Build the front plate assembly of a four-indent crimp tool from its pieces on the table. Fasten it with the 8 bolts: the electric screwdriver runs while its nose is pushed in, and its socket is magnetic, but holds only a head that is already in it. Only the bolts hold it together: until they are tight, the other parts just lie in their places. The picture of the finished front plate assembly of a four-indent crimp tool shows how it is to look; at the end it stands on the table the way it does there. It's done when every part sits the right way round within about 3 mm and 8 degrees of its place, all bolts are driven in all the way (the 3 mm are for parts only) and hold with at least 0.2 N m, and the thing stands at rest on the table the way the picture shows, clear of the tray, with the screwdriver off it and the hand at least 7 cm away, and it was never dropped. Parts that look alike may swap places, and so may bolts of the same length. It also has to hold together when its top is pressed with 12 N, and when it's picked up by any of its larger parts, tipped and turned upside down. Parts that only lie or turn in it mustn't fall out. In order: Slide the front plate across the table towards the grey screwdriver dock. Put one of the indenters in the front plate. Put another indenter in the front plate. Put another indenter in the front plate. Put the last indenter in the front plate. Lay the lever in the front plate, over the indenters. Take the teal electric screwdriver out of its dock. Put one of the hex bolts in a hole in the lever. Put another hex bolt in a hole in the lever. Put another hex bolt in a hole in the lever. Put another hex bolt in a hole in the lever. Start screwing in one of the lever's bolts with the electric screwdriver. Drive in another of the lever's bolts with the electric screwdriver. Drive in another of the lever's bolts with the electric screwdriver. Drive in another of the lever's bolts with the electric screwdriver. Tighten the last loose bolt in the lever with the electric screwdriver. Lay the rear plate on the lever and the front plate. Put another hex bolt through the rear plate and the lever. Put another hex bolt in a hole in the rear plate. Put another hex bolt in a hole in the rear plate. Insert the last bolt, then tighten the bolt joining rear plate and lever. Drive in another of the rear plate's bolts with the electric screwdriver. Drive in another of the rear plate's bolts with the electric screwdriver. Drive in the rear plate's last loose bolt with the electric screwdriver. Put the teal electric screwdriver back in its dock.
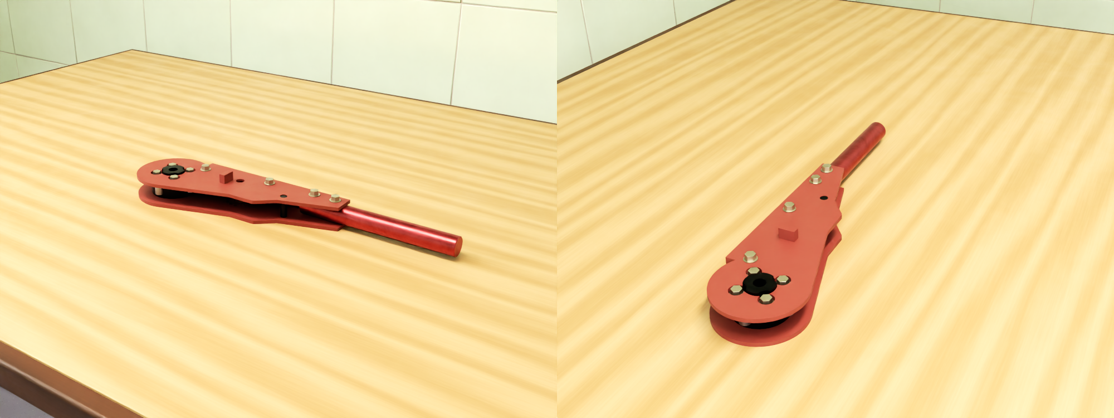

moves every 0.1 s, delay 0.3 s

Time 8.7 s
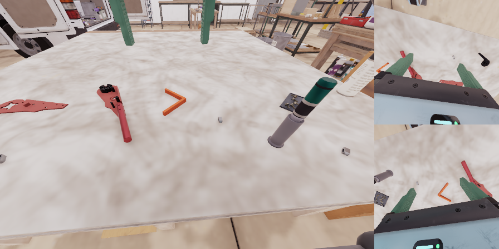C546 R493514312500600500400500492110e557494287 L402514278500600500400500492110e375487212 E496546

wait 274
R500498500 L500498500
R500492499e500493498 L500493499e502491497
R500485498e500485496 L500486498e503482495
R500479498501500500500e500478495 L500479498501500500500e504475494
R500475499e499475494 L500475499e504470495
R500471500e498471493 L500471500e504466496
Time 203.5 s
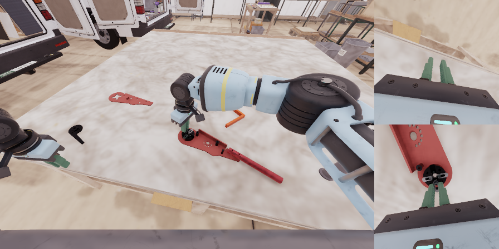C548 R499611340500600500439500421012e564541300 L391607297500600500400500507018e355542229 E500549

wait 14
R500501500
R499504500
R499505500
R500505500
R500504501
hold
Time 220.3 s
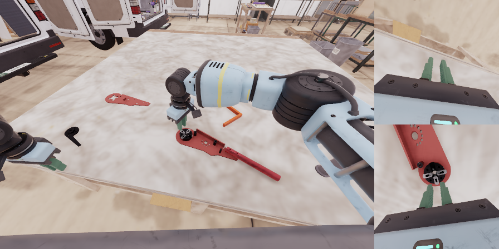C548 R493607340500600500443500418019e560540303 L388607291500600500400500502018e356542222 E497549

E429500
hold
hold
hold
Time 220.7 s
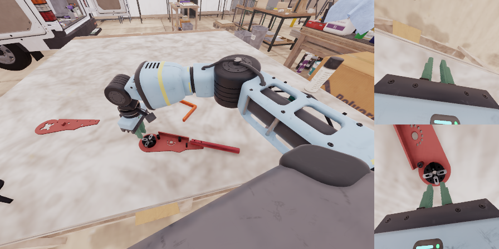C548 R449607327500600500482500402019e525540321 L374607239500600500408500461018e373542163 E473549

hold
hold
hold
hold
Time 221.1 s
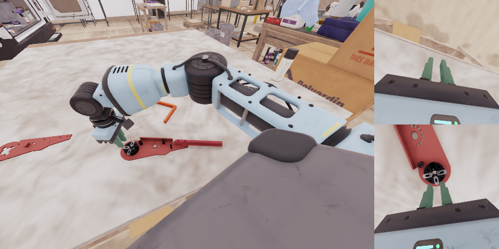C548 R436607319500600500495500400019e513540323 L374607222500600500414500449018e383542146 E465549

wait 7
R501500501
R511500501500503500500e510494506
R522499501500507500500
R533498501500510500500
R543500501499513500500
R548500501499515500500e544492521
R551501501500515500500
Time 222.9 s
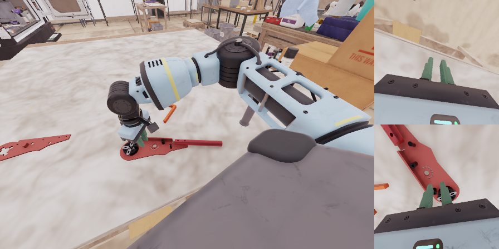C548 R461606319499600500470500405019e535534335 L374607222500600500414500449018e384542146 E465549

R550500501500516499500
R550500501500515500500
R551501500499515500500
R550499500500515499500
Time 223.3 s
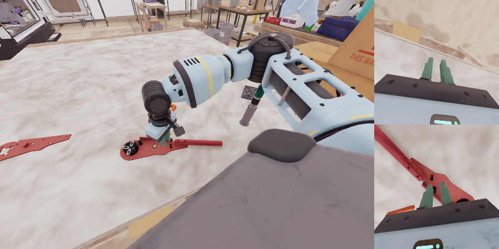C548 R482607320499600500449499414019e556534339 L374607222500600500414500449018e383542146 E465549

R550499500500515499500
R549499501500515500500e553501485
R550499502500515500500
R550499501500515499500
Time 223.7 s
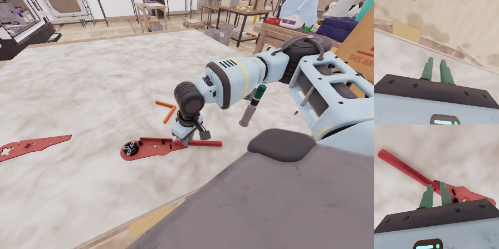C548 R507607320499600500429499430019e584535336 L374608222500600500414500449018e383542146 E465549

R551499500500515499500
R551499500499515499500
R550500500499515500500
R549501501500515500500
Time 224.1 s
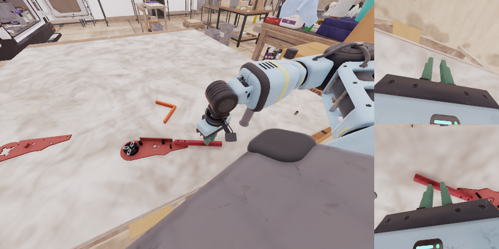C548 R526607321499600500416499445019e602536328 L374608222500600500414500449018e383542146 E465549

R550500500500515499500
R550499500500515499500e538518446
R550499501500515499500
R551499502500515499500e525517443
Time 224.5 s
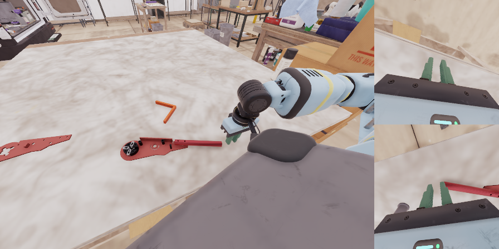C548 R548606321499600500406499466019e625542310 L374608222500600500414500449018e383542146 E465549

R550499507500516500500 Le500495501
R547500511500516500505e512510458
R548500515500515499500
R547497520500515499500e505502477
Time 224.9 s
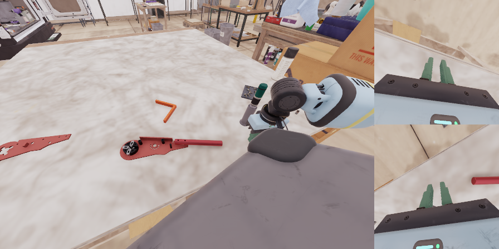C548 R570606321499600500401499488019e639550286 L374607222500600500414500449018e383542146 E465549

R544499525500515500500
R541500529500515500500e500502498
R538500531500514499500 Le500497500
R536501532501514499505e498500510
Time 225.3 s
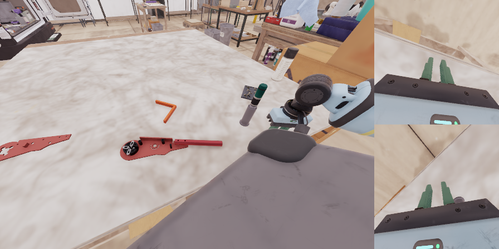C548 R591604327499600500401499511024e643552270 L374607222500600500414500449018e383542146 E465549

R537502532501514499500
R538502531500514499503
R538501532500514499500e496498517
R538502533501514500500
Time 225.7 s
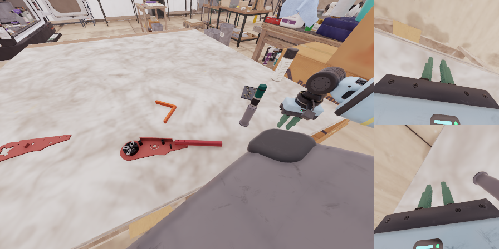C548 R608605340499600500406499533024e643552271 L374607222500600500414500449018e383542146 E465549

R539501533501515500500
R539500531500515499504
R538499532501514499500e490495528
R538500533501514499505 Le500499500
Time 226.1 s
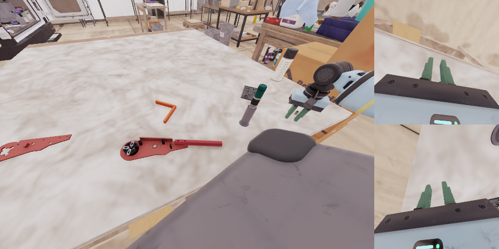C548 R625606354499600500415499552027e641551278 L374607222500600500414500449018e383542146 E465549

R536501532500513499500
R533502528500512499500
R522505521501508499500
R510512511501504499500
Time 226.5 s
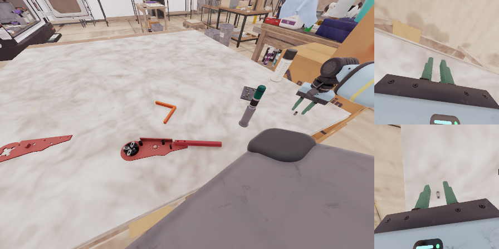C548 R642607368499600500428499569032e637550290 L374608222500600500414500449018e383542146 E465549

R502511504
hold
hold
R500500501
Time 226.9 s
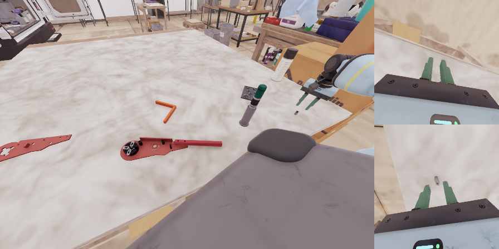C548 R652609376499600500437499578032e631545302 L374608222500600500414500449018e383542146 E465549

hold
hold
hold
hold
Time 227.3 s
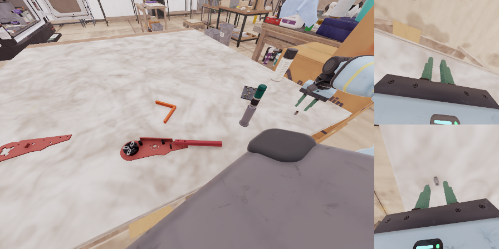C548 R652610376500600501437499578032e631545302 L374608222500600500414500449018e383542146 E465549

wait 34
R500504500500499500500
R501511500500496500500
R502515500500495500500
R501515500500496500500
R500513500
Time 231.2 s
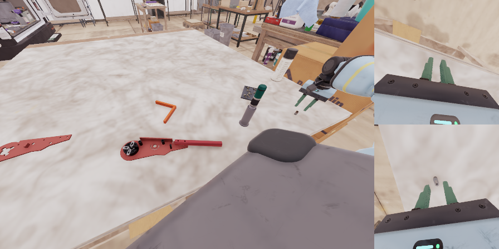C548 R652612376500600501436499577032e630545303 L374608222500600500414500449018e383542146 E465549

R500511501500499500500
R500508500
hold
hold
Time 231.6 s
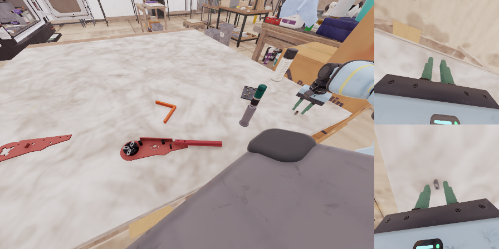C548 R652617376500600501433499574032e629545304 L374608222500600500414500449018e383542146 E465549

hold
hold
hold
R500500500500500500497
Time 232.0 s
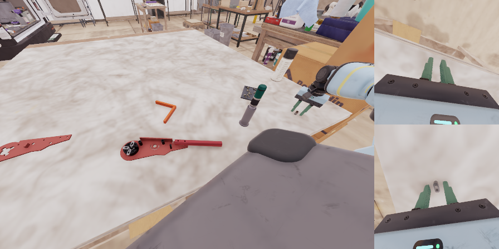C548 R652619376500600500432499574032e629545305 L374608222500600500414500449018e383542146 E465549

hold
R500500500500500500497
hold
R500500500500500500497
hold
R500500500500500500497
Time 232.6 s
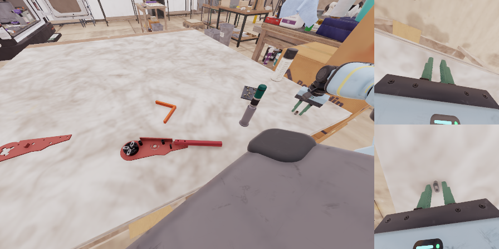C548 R652619376500600500432499574027e629545305 L374608222500600500414500449018e383542146 E465549

hold
R500500500500500500497
hold
R500500500500500500497
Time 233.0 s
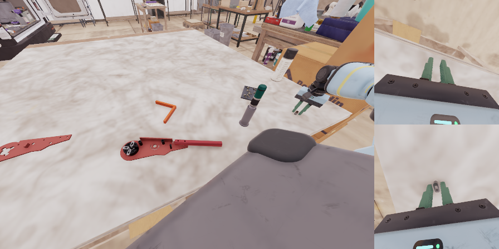C548 R652619376500600500432499574021e629545305 L374608222500600500414500449018e383542146 E465549

hold
R500500500500500500497
hold
R500500500500500500497
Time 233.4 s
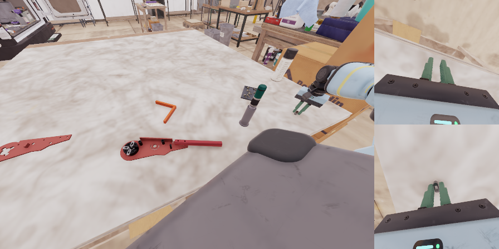C548 R652619376500600500432499574015e629545305 L374608222500600500414500449018e383542146 E465549

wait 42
R500499500
R500490500
R499478500
R495468497500498500500
R489464491500496500500
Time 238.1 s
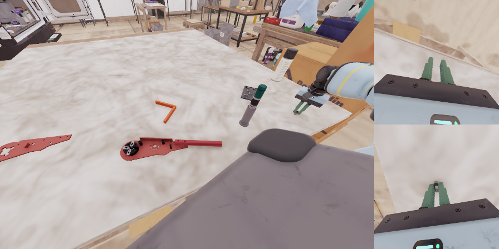C548 R652619376500600500432500574012e629545305 L374608222500600500414500449018e383542146 E465549

R479473483500492500500
R470487475499488500500e516512468
R465496470499486500500
R462500468500486500500
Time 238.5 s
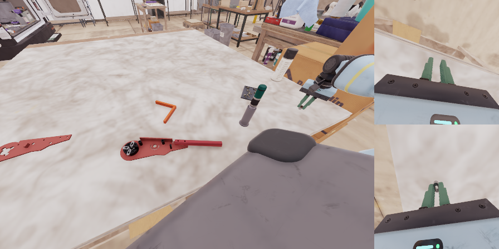C548 R650607374500600501430499572012e633546299 L374608222500600500414500449018e383542146 E465549

R461501467499485500500e510509470
R461501467499485501500
R460501467499485501500
R460501468499486501500e505505480
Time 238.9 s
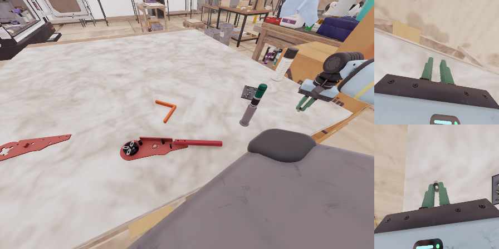C548 R636602363501600501418500557012e639549285 L374607222500600500414500449018e383542146 E465549

R459501468499486501500
R459500468499485501500e502505486
R459501467499485501500
R459502466499485501500e501502491
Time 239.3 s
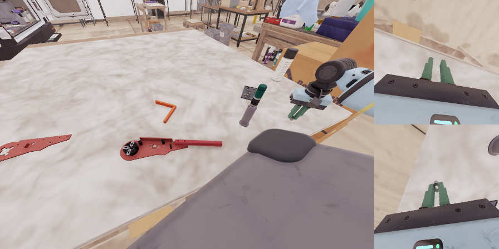C548 R617602347501600501407500536012e642552273 L374607222500600500414500449018e383542146 E465549

R459503467499485501500
R458501469499485501500e500500502
R456501474499485501500 Le500500500
R455501478499485501500e496497521
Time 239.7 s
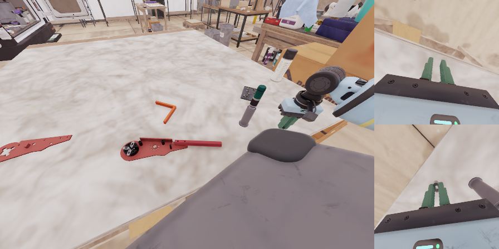C548 R602603335501600501401500517012e643554270 L374608222500600500414500449018e383542146 E465549

R453501484499484501500 Le500497500
R453501489499484500500e488493541
R452500494499484500500
R451502497499485500500
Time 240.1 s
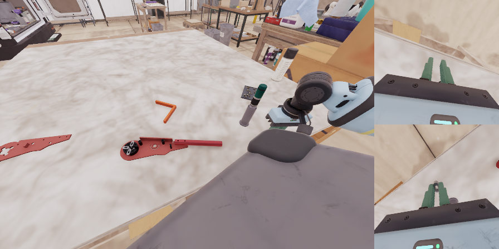C548 R583602324500600501400500495012e642551274 L374606222500600500414500449018e384542146 E465549

R450500498499485501500
R451499499500485501500
R451500499500485501500
R450500499500484501500
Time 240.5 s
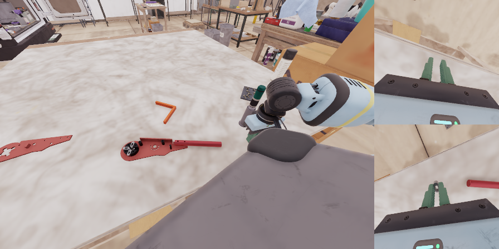C548 R562605321501600500404501472012e635548295 L374609222500600499414500449018e383542147 E465549

R450500499500485501500
R450501498500485500500
R451501499500485500500
R451501499500485501500e447490526
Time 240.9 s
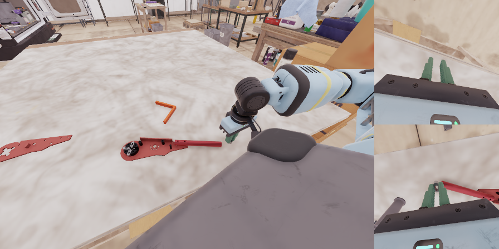C548 R538604321500600500415500448012e612538322 L374609222500600500414500449018e383542147 E465549

R451500499500485501500 Le500504499
R451499499500485501500e447492517
R451499499500485500500
R450499499500485501500
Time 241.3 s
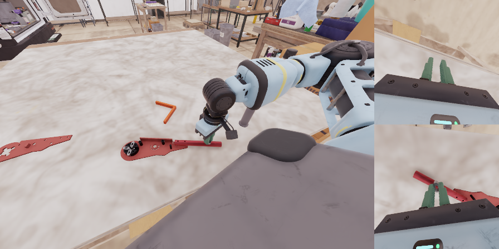C548 R519605320500600500427500432012e594535332 L374609222500600500414500449018e383542147 E465549

R451501498500485500500
R451499498500485500500e450497502
R451499498500485501500
R451499499500485501500
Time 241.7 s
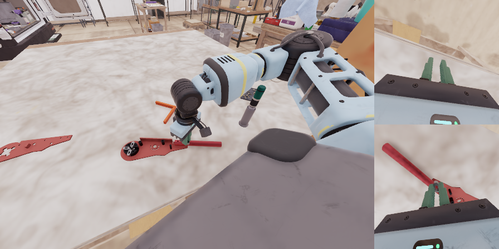C548 R498605320500600500444500417012e571532338 L374609222500600500414500449018e383542147 E465549

R451499500500485501500
R451501500500485500500e454503490
R451501500501485500500 Le500502500
R451501499501485501500e457504486
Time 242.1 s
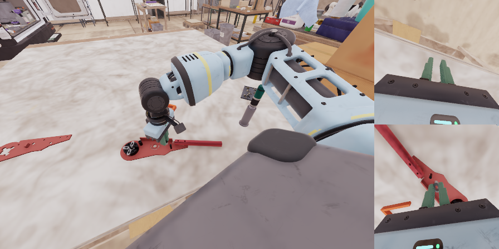C548 R477604319500600499464499407012e550532338 L374608222500600500414500449018e383542146 E465549

R460507499500487501500 Le500504499
R469508501500490501500
R483516501
R495521500500498500500
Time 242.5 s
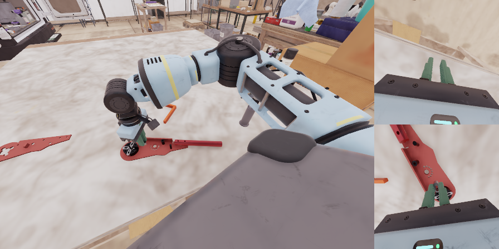C548 R456603318500600499486499401012e530533332 L374607222500600499414500449018e384542146 E465549

R499512501
hold
hold
hold
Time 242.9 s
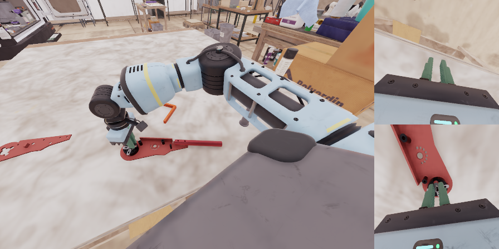C548 R447610318500600499496499400012e522537329 L374608222500600500414500449018e383542146 E465549

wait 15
R500501500
R500502500501500500500
R499504500
R498505500
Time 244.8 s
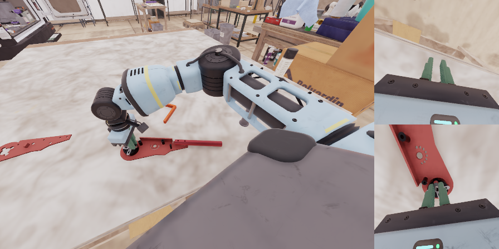C548 R447611318500600499496499400012e522538329 L374607222500600500414500449018e383542146 E465549

R499505500500500499500
R500503500
R500502500
R500502501
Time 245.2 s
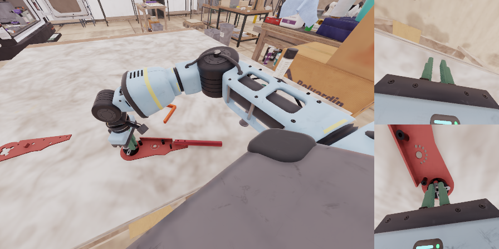C548 R446613319500600500496500400012e521539329 L374607222500600500414500449018e383542146 E465549

hold
hold
hold
R500500500
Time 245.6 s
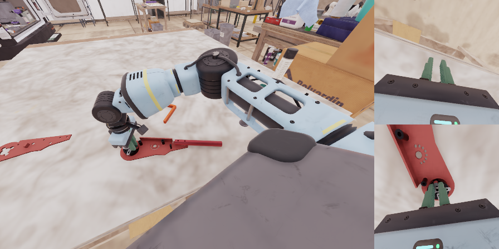C548 R446614319500600500496500400012e520540328 L374607222500600500414500449018e383542146 E465549

R499500500
R499501500
R500501499
hold
R500500500
hold
R500501500
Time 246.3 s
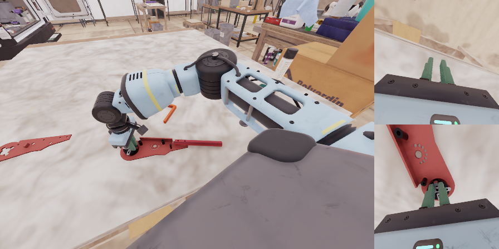C548 R446614319500600500495500400012e520540328 L374607222500600500414500449018e383542146 E465549

R500503500
R500504501
R500503501
hold
hold
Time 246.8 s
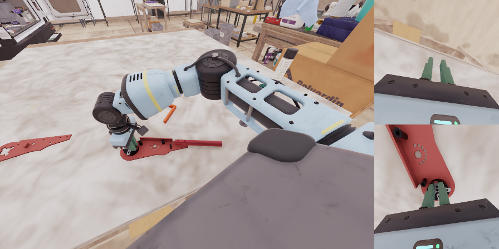C548 R446615319500600500496500400012e520540328 L374607222500600500414500449018e383542146 E465549

hold
hold
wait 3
R503500500
R505500500
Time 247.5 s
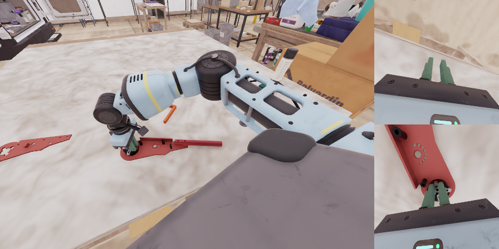C548 R446615319500600500496500400012e520541328 L374607222500600500414500449018e383542146 E465549

hold
R501501500500500500506
hold
hold
hold
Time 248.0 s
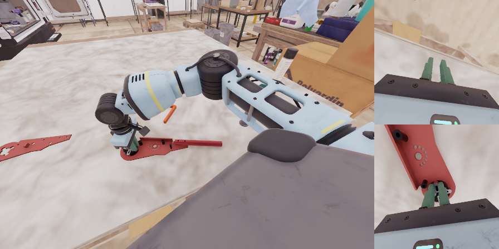C548 R447615319500600500496500400012e521540329 L374607222500600500414500449018e383542146 E465549

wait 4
R501498500
R500490500
R499482501
R499481500
R500486499
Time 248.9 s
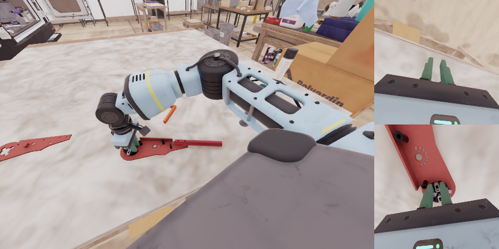C548 R447615319500600500495500400018e521540329 L374607222500600500414500449018e383542146 E465549

R500493500
R500497500
hold
R500500500
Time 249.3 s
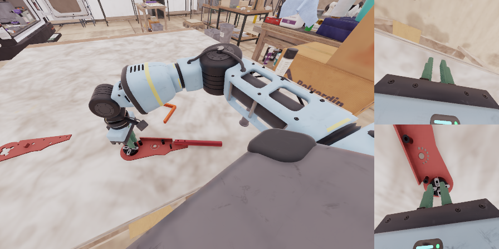C548 R447608319500600500496500400018e522537329 L374607222500600500414500449018e383542146 E465549

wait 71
E504500
E523500
E554500
E589500
